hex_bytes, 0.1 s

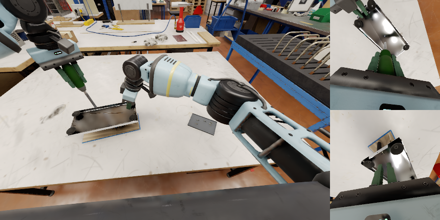R -171 387 362, -35 93 3, -8 0 -100, 12. L -321 237 342, 0 100 0, -66 0 -75, 31. Base. Camera 535, 0 76 65, 100 0 0

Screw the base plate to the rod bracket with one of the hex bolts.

8237FB83F800800800E3C800800800800800800FDB800800800
